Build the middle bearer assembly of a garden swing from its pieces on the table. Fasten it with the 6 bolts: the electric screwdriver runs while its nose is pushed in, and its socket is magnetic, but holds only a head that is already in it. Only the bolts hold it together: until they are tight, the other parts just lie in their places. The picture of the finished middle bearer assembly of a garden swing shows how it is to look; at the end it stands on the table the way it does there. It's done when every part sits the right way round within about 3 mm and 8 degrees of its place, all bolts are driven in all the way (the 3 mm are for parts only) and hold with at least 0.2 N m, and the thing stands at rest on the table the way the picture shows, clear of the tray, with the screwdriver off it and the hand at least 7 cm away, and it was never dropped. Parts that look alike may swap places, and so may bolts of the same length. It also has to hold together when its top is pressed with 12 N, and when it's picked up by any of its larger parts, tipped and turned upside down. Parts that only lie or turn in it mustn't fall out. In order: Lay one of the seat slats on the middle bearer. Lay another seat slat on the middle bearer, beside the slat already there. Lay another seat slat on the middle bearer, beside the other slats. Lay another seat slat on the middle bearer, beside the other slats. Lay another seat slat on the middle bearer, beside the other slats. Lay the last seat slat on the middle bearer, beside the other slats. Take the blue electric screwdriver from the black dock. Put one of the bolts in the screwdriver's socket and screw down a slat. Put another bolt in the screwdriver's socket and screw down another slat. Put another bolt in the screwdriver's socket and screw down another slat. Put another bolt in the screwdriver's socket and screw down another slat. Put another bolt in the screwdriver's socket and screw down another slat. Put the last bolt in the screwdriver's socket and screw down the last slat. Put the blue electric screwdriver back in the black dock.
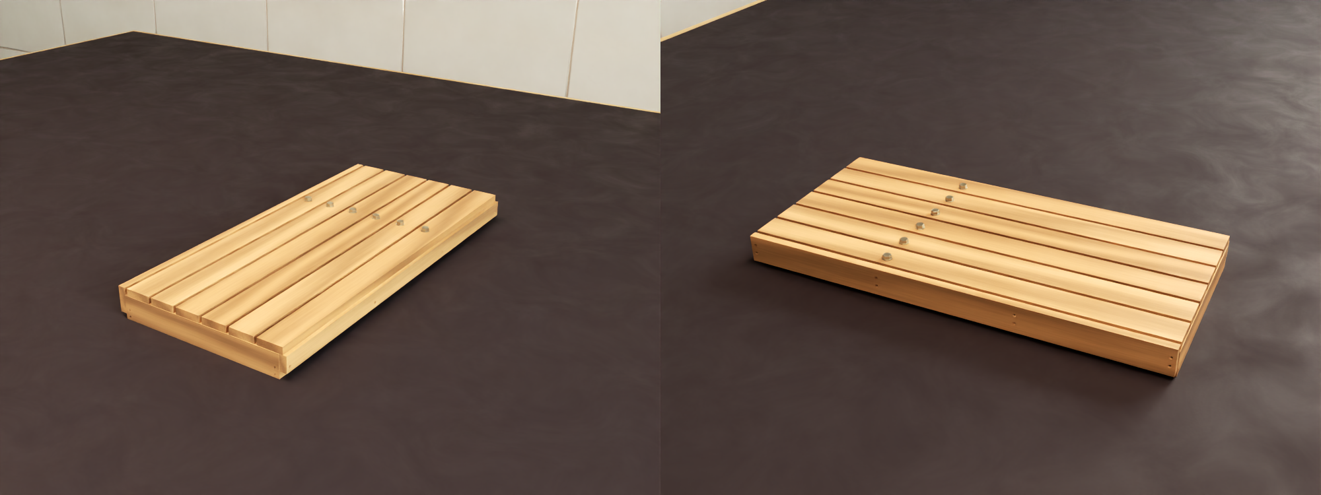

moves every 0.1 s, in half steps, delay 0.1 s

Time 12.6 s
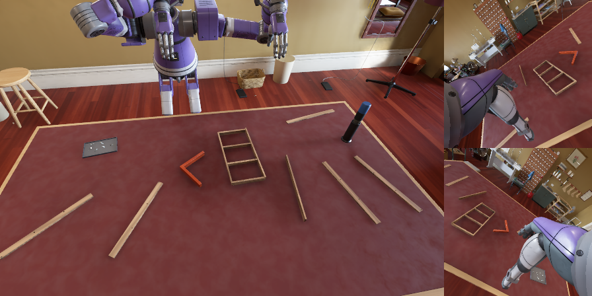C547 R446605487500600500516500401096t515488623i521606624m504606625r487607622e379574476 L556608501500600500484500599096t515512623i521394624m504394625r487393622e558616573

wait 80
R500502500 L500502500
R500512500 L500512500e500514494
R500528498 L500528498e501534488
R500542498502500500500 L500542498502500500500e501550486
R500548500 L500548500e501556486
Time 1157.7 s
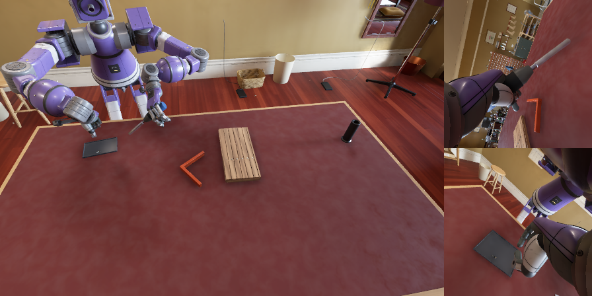C547 R366670427500600500459500591002t517534606i518560608m507543574r490540566e316612439 L440660438554577466517529594000t519432614i522426625m505458621r487439621e470636532

R512568501
R512572501500498500500
R510568501e522530504
R508552499
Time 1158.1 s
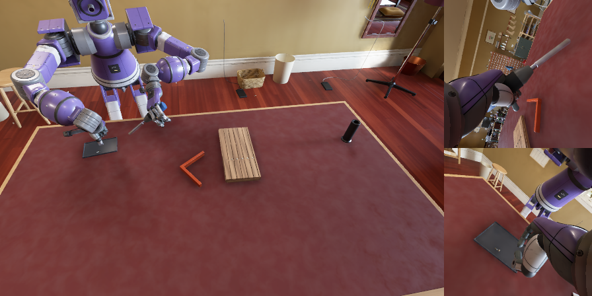C547 R368683427500600500458500591002t517534606i518560608m507543574r490540566e321620440 L440660438554577466517529594000t519432614i522426625m505458621r487439621e470637532

R504534500
R502516500
hold
R500500500
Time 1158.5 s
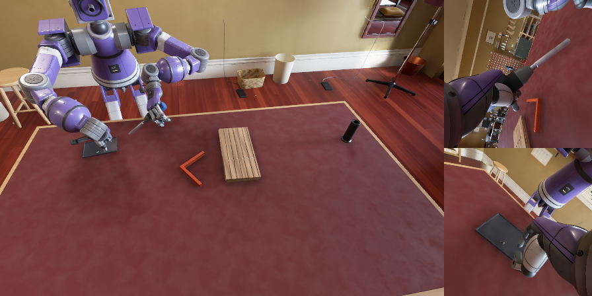C547 R369691427500600500458500591002t517534606i518560608m507543574r490540566e324623441 L440660438554577466517529594000t519432614i522426625m505458621r487439621e470637532

hold
hold
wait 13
R492502501
R482504499500504500500
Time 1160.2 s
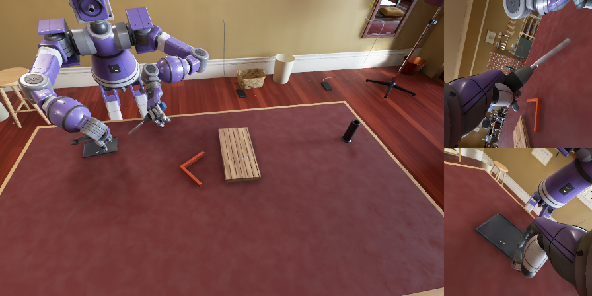C547 R369691427500600500458500591002t517534606i518560608m507543574r490540566e323623440 L440660438554577466517529594000t519432614i522426625m505458621r487439621e470637532

R472508498500508500500
R466512495500508500500
R469516494500508500500
R480518497500506500500
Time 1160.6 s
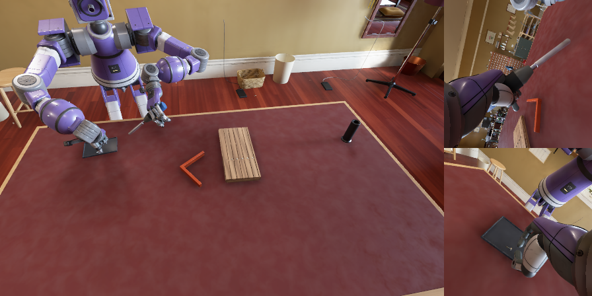C547 R363694426500600500463500593002t517534606i518560608m507543574r490540566e317624440 L440660438554577466517529594000t519432614i522426625m505458621r487439621e470637532

R488518499500504500500
R494518498
R496514500
hold
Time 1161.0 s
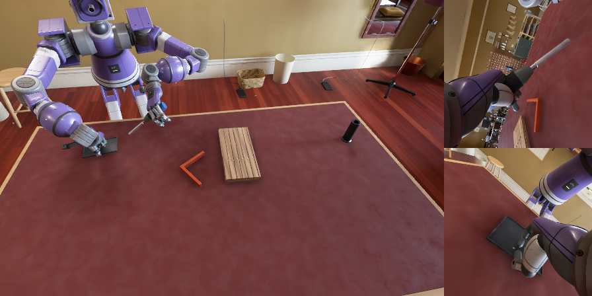C547 R360698426500600500465500594002t517534606i518560608m507543574r490540566e315626440 L440660438554577466517529594000t519432614i522426625m505458621r487439621e470637532

hold
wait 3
R500502498
R500504498t501499501
hold
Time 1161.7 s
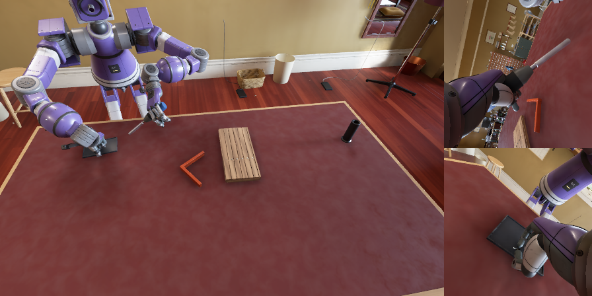C547 R360698426500600500465500594001t517535606i518560608m507543574r490540566e315627440 L440660438554577466517529594000t519432614i522426625m505458621r487439621e470637532

R498506500
Rt501498502
Rt500500502i500498500
R498506504t501500500i500498499m500500499
R497506508t501503499i501496498m500500497r500500498
R495506510t501505498i501494497r500500497
R497504508m500500497r500500497
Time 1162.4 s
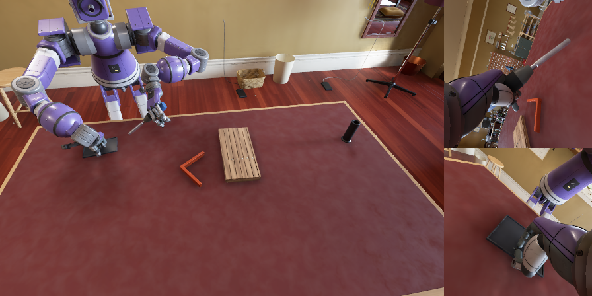C547 R360698427500600500465501594000t518536605i519557607m507543573r490540565e314627440 L440660438554577466517529594000t519432614i522426625m505458621r487439621e470637532

R498502504t500504499m500500497r500500497
R500502502t499497502i499504502m499500502r500500503
Rt499496503i499505503m499499503
R500500500t499495503i499506503
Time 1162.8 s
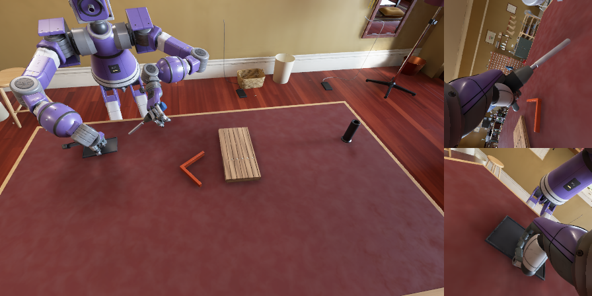C547 R360699428500600500465500594000t518540604i519554606m507543570r490540563e313627440 L440660438554577466517529594000t519432614i522426625m505458621r487439621e470637532

Rt499495503i499505503m500500502
hold
Rm500501501
Rt500497502
hold
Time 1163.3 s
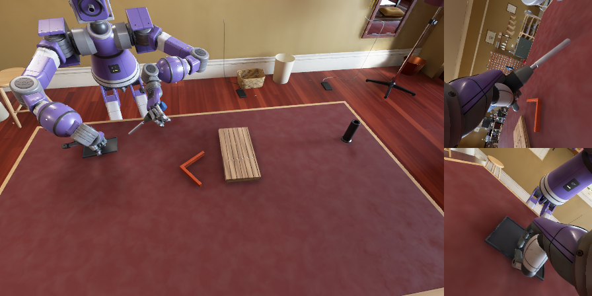C547 R360698428500600500465500594000t517536607i518559608m506543574r490540566e313627440 L440660438554577466517529594000t519432614i522426625m505458621r487439621e470637532

hold
R500506500
R500506500500500502500i499501501
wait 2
Ri499500501
Rt500501499i500498499e496516502
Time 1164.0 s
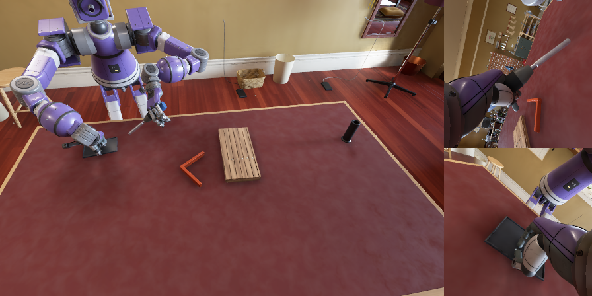C547 R360698428500600500465500594000t517536607i518559608m506544574r490540566e313627440 L440660438554577466517529594000t519432614i522426625m505458621r487439621e470637532

Rt501504498i501495498m500500497r500500498
Rt501506497i501494497r500500497
Rm500500497r500500497
Rt500502499m500500497r500500497
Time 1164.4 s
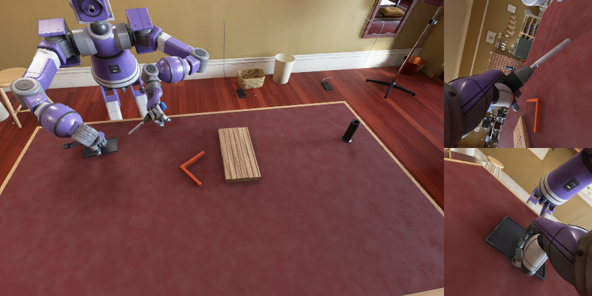C547 R360699428500600500465500594000t518540604i519554606m506543571r490540564e313629440 L440660438554577466517529594000t519432614i522426625m505458621r487439621e470637532

Rt500500501i500499500m500500497r500500497
Rt500499501i500500501m500500497r500500497
Rm500500497r500501498
Rm500500499
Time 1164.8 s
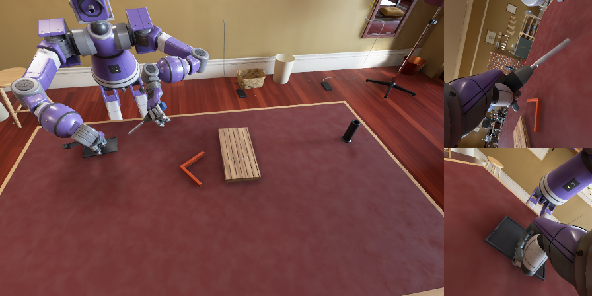C547 R360699428500600500465500594000t518540605i519554606m506544568r490540560e313629440 L440660438554577466517529594000t519432614i522426625m505458621r487439621e470637532

Rm500500501r500501501
Rt500499501i500501501m500500503r500500502
Rr500500503
Rm500500503
Rt499497501i499503501
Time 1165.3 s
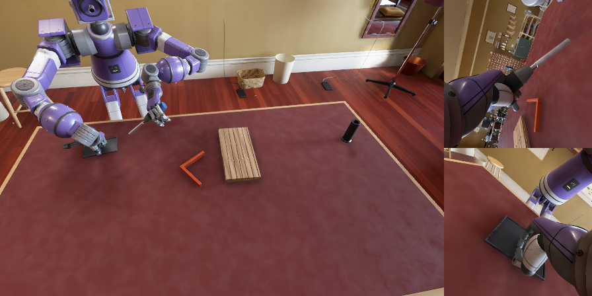C547 R360699428500600500465500594000t518540605i519554606m506543569r490541562e313629440 L440660438554577466517529594000t519432614i522426625m505458621r487439621e470637532

Rm500500502r500499501
Rr500499501
Rt500498501m500500501
Rr500500501
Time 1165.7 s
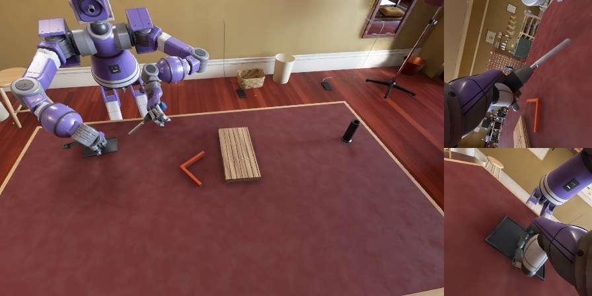C547 R360699428500600500465500594000t517539605i519556606m506543572r490540563e313629440 L440660438554577466517529594000t519432614i522426625m505458621r487439621e470637532

Rm500500501
hold
hold
hold
hold
hold
hold
hold
hold
Lt502480485
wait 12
R498502500
R496504504
R497504508
R495504512
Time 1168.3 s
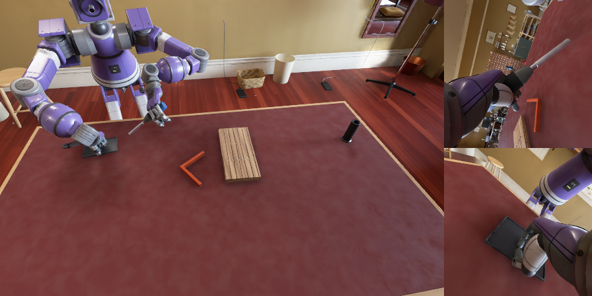C547 R359699428500600500465500594000t517538605i519556606m506543573r490540564e312629440 L440660438554577466517529594000t519432614i522426625m505458621r487439621e470637532

R495504512
R495504510
R495504510
R495504512
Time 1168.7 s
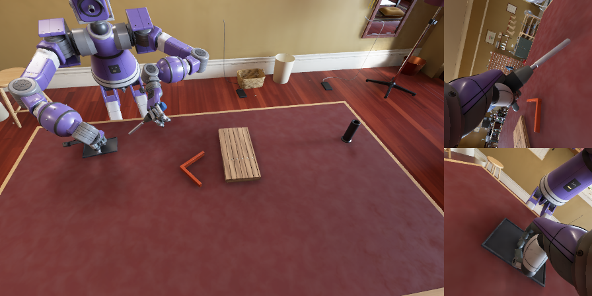C547 R359699431500600500465500594000t517537606i519556606m506543573r490540564e310629440 L440660438554577466517529594000t519432614i522426625m505458621r487439621e470637532

R497504510 Lt503480485
R496504506
hold
hold
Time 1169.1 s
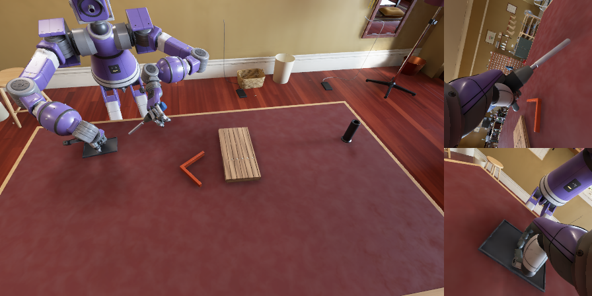C547 R358699432500600500465500594000t518537606i519556606m506543573r490540564e309629440 L440660438554577466517529594000t519432614i522426625m505458621r487439621e470637532

hold
hold
hold
Re491568519
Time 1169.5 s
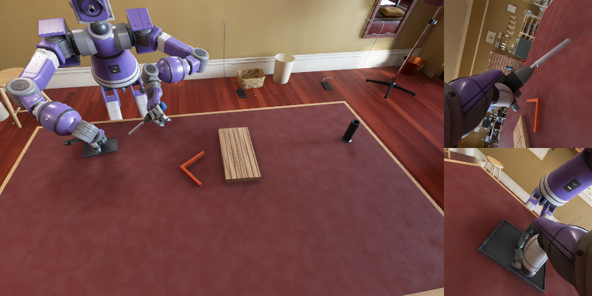C547 R358699432500600500465500594000t517537606i519556606m506543573r490540564e309629440 L440660438554577466517529594000t519432614i522426625m505458621r487439621e470637532

R500502500r500500501
R496494498t500499500i500502501m500500501
R502484498t500498500i499503501r500500501e500484494
R516474499t500497501m500500501r500500501
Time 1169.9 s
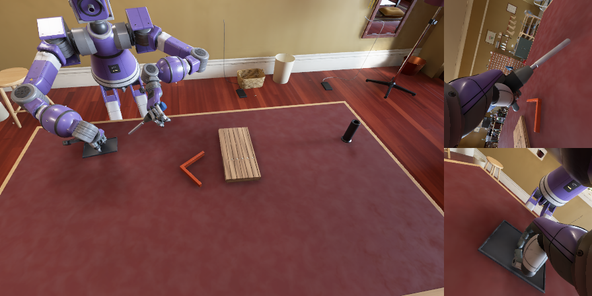C547 R358698432500600500465500594000t518537606i519557607m506543573r490540565e307637442 L440660438554577466517529594000t519432614i522426625m505458621r487439621e470637532

R526470502m500500501e521474492
R528474502
R522482500e522476496
R512492501
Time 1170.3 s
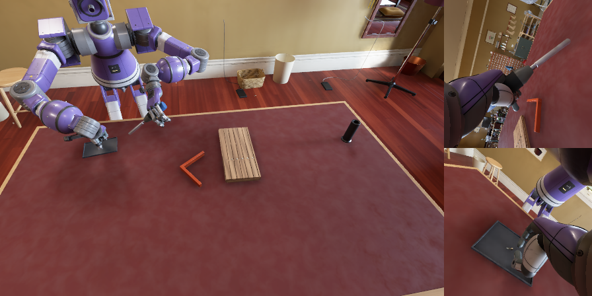C547 R362693432500600500465500594002t517534607i518559608m506543574r490540566e311632441 L440660438554577466517529594000t519432614i522426625m505458621r487439621e470637532

hold
hold
R500500500
hold
hold
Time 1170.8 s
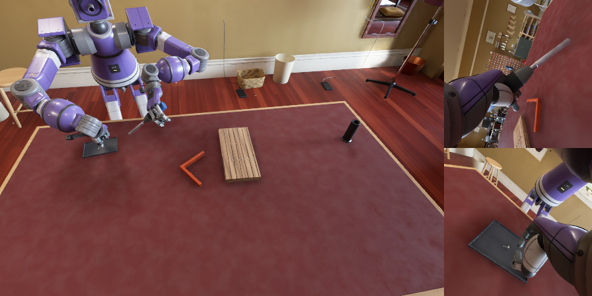C547 R364692432500600500465500594002t517534607i518559608m506543574r490540566e313630441 L440660438554577466517529594000t519432614i522426625m505458621r487439621e470636532

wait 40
R500498500
R500488500500502500500 L510500503500500502500
R500476498500506500500 L523500508500500504500
R498480498500518500500 L537502515498498506500
R496490498500530500500 L548504521499498508500
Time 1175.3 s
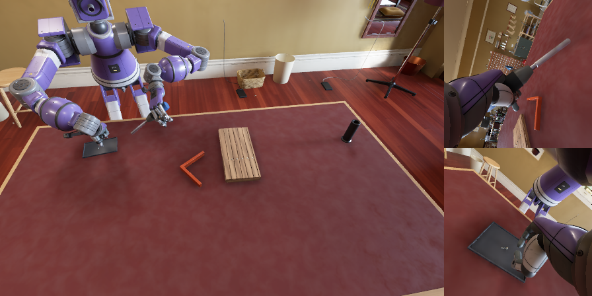C547 R364688432500600500469500595002t517534607i518559608m506543574r490540566e312629440 L443660439553578467516529594000t519432614i522426625m505458621r487439621e471636534

R494498500500536500500 L550506520501498508500
R494500500500536500500 L550504520500498506500
R494500498500538498500e466498501 L541504517498498506500
R494500498500538498500 L529502510
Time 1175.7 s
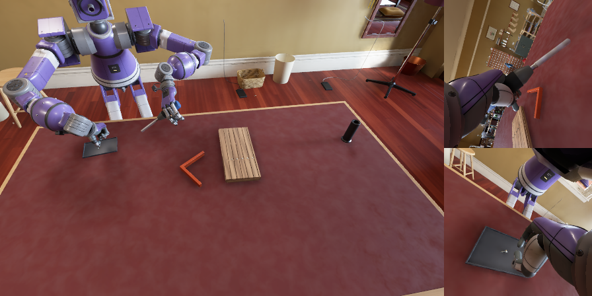C547 R363688432499600500496500600002t517534607i518559608m506543574r490540566e306629441 L454662444550580467513530594000t519432614i522426625m505458621r487439621e474633545

R494500498500536500500 L514500505
R494502498500536500500
R494502498500536500500
R494500500500536500500
